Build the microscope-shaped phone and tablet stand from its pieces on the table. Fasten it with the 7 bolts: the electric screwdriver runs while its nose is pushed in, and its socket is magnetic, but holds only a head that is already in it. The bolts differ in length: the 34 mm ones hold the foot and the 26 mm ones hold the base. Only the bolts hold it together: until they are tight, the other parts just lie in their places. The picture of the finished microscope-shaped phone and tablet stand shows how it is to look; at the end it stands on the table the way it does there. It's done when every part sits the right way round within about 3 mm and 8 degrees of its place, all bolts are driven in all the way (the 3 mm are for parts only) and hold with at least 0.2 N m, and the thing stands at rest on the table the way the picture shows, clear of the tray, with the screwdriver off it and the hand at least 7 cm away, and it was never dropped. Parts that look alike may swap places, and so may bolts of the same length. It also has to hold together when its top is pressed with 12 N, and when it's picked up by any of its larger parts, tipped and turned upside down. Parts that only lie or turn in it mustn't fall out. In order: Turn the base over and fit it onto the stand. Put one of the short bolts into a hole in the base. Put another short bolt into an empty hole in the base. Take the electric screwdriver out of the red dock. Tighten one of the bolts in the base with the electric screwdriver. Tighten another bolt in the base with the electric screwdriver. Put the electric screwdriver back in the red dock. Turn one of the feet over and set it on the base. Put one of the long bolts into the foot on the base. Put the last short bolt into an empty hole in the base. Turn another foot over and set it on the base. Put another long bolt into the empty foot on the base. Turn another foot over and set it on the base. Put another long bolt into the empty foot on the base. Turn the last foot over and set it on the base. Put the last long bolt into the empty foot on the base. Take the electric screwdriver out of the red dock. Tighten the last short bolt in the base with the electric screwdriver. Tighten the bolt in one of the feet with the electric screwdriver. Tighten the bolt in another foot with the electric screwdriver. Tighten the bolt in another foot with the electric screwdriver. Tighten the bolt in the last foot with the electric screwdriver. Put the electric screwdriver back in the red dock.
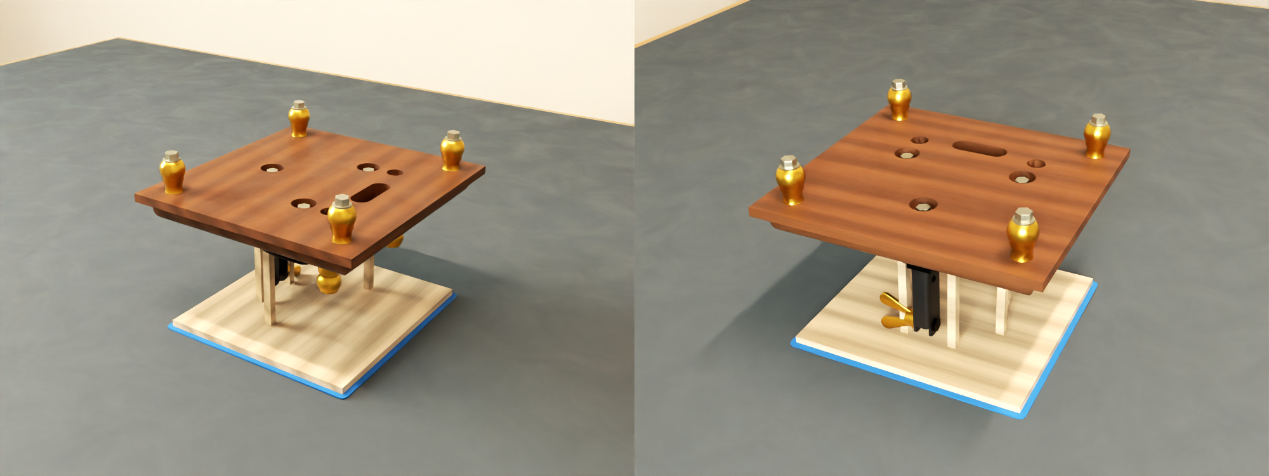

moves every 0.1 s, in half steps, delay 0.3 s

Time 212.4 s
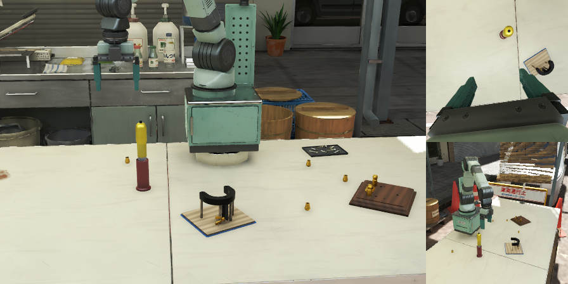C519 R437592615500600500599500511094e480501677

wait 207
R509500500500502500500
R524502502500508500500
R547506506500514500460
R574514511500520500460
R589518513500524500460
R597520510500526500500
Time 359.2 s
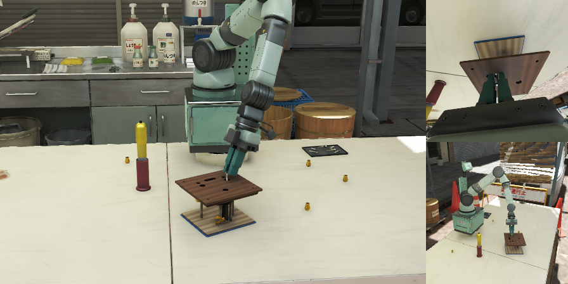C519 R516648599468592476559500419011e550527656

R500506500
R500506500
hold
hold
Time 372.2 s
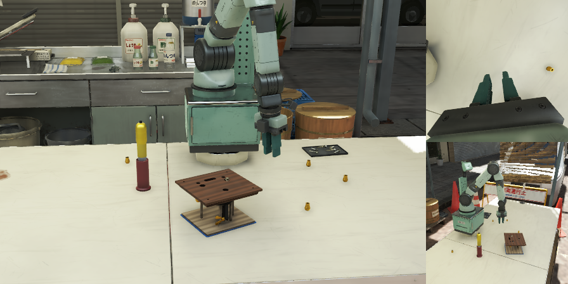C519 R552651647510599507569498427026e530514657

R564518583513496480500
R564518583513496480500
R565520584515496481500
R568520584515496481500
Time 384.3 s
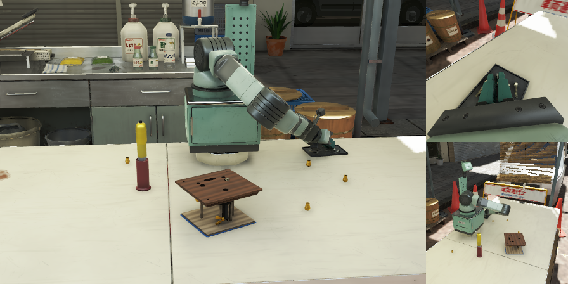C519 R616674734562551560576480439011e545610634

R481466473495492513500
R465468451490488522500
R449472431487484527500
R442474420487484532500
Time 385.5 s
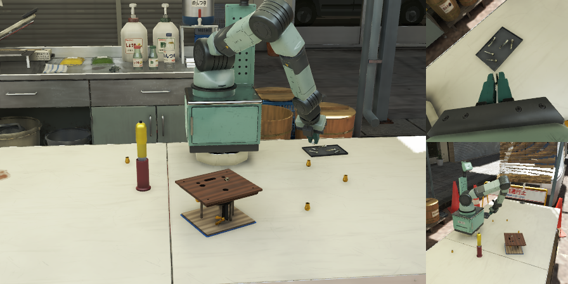C519 R592658701522580556590506457011e545545639

R444476416489494524500
R444478416488496521500
R442478415488496521500
R441480417486498522500
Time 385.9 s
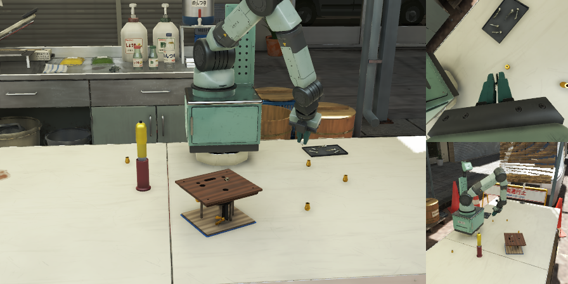C519 R579652683504587549590518460011e542529648

R441480417486500522500
R442478415486500522500
R442476411486500522500
R443478409484502521500
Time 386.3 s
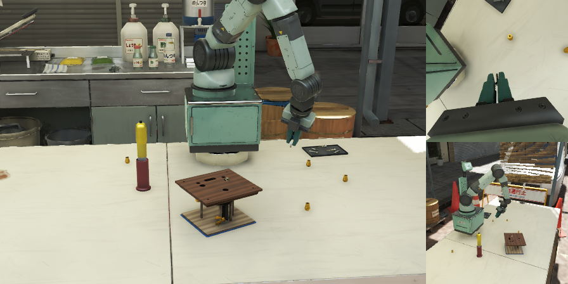C519 R568647666491591541587528459011e540521653

R440480410482504520500e492494502
R441482412480506519500
R442484411479506518500
R445484410479508518500
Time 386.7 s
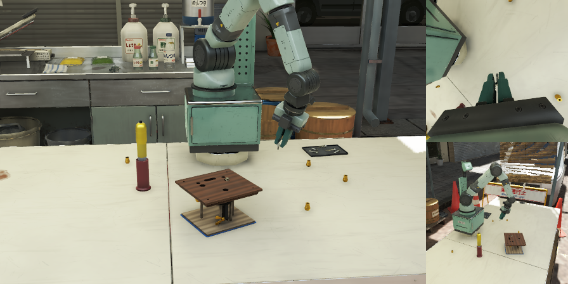C519 R556642647478592532582535454011e538518656

R442486411478508515500
R440490407474510513500
R441494405474510510500
R443498409473510508500
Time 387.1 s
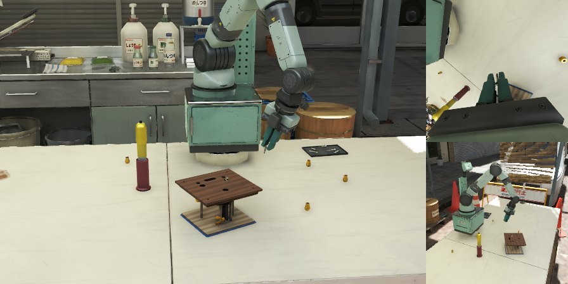C519 R544638628468593519574538444011e537517656

R445500414470512504500
R444506412468512500500
R443514409467510498500
R447522411466510495500
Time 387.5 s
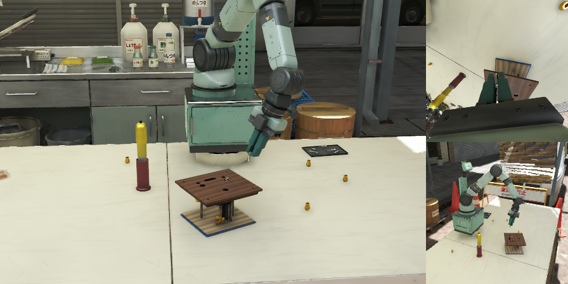C519 R531637609462593504567530432011e536519654

R454524417468508491500
R464522437474506493500
R476516457482502495500
R486512476490500497500
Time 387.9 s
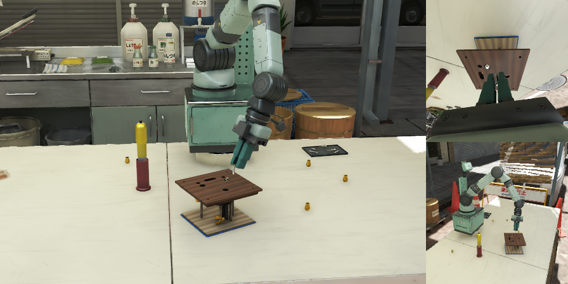C519 R520640590464592486561512422011e536522650

R492508486495500497500
hold
hold
hold
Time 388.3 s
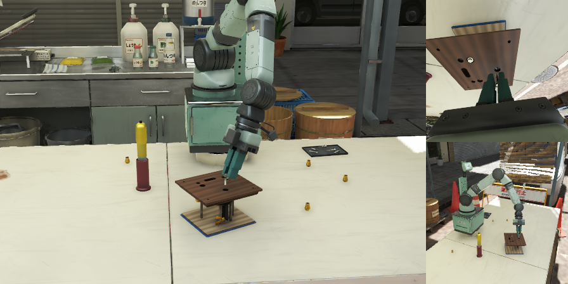C519 R515643582467592476560501420011e535526647

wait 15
R500504500
R500506500
R500508500
R502510501
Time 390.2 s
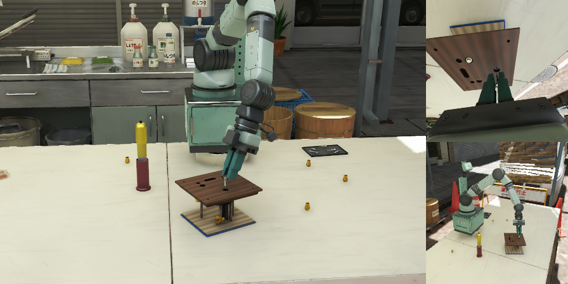C519 R515644581468592476560500420011e535526646

R503510499
R501510498
R498510499
R500510500
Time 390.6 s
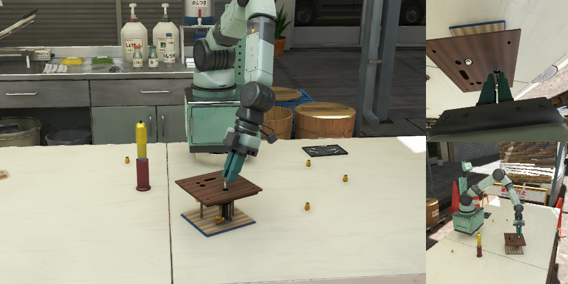C519 R515645582468592476560500420011e535527646

R500508500
R500506500
R500504500
R502504501
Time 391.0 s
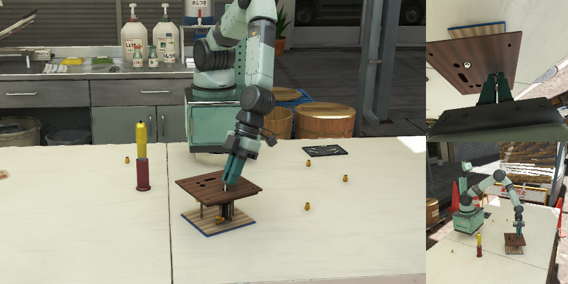C519 R515647581468592476560500420011e536529645

R500504500
R500506500
R500506500
R500506500
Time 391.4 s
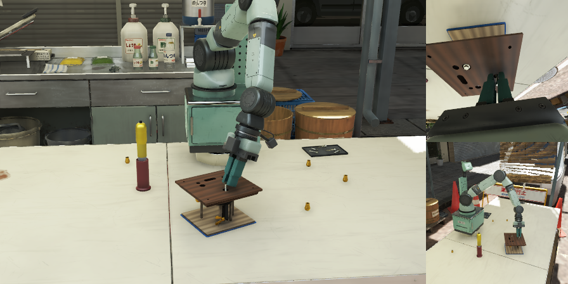C519 R516649581468592476560500420011e536529644

R500506500
hold
hold
hold
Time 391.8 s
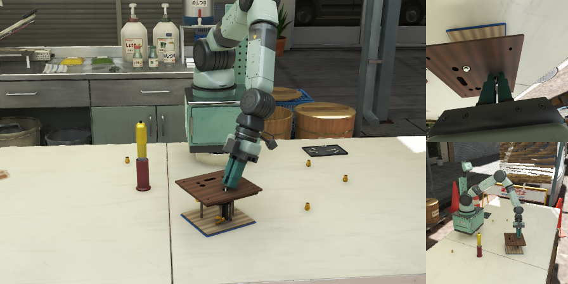C519 R516650581468592476560500420011e537530644

hold
hold
hold
R500500500500502500514
R500500500500502500511
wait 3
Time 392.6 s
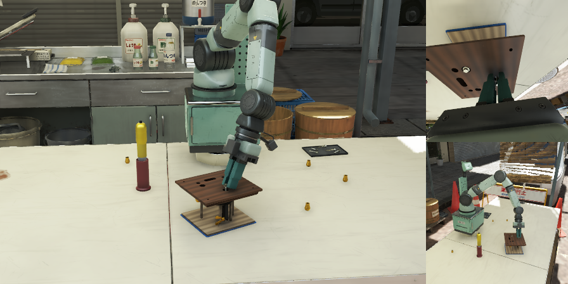C519 R516650581468592476560500420011e537531644

hold
hold
hold
hold
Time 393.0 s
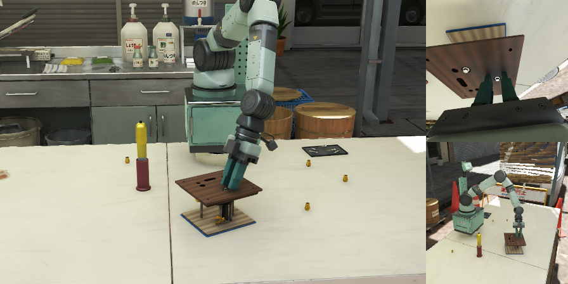C519 R516650581468592476559500419022e537531644

hold
hold
hold
hold
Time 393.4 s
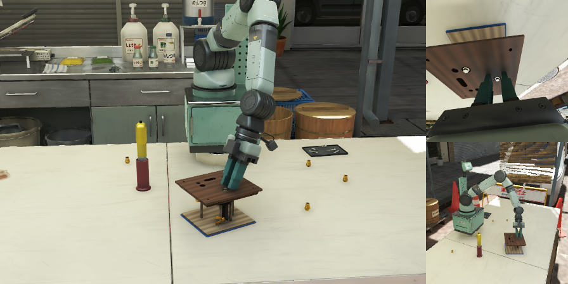C519 R516650581468592476559500419022e537531644

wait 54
R500498500
R500490500500498500500
R503482502500496500500e489484508
R511474513503488502500
R521472528508476502504
R536480547513460505500
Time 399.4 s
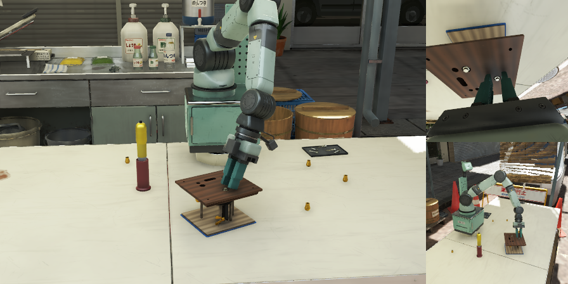C519 R516649581468592476560500420022e537530644

R547490563518448505500
R559502574518442505500
R564506579518442505500
R566510583517442507500
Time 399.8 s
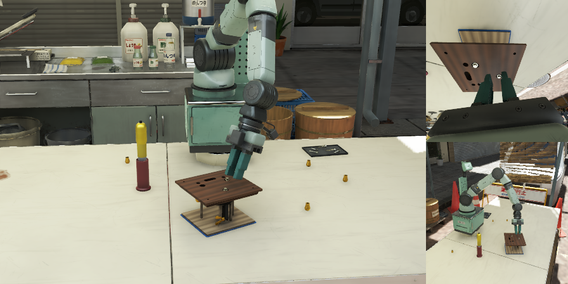C519 R520644587470592476572505431025e535524649

R564510583517444507500
R563512585516448504500
R559512583514452503500
R561514584513452505500
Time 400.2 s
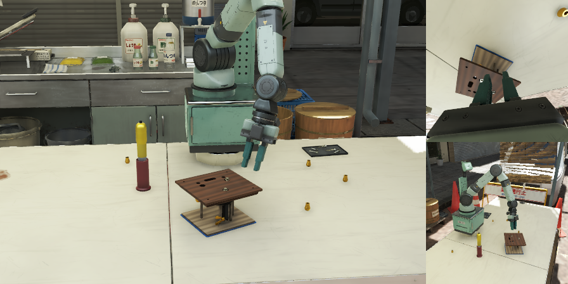C519 R533645603476594476594516468026e539519656

R564516583513452505500
R565518584511454504500
R561518584510456503500e536504534
R564518586510456503500
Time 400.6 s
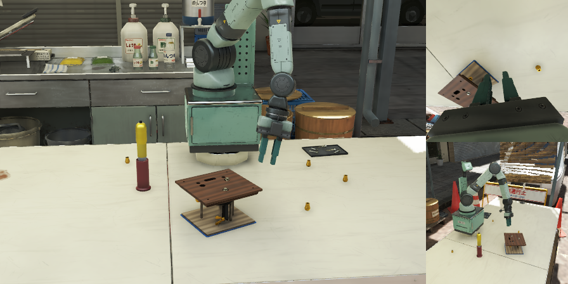C519 R546648621481596478598521507026e545516664

R564518583510456503500
R564522583511456504500
R563524585510456503500
R560522581510458503500
